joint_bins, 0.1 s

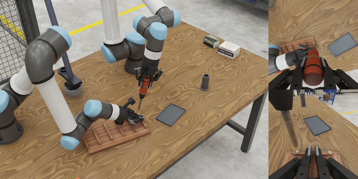R joints 29 41 124 211 54 150, 444 109 44, 22 80 -56, 96 -27 0, 10. L joints 10 -7 116 106 78 -20, 428 166 221, -9 -20 -98, 49 84 -22, 37. Camera 1312 -627 1140, -60 49 -63, 65 76 -2

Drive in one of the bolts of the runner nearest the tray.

128 128 128 128 128 128 32 128 128 130 131 128 128 0
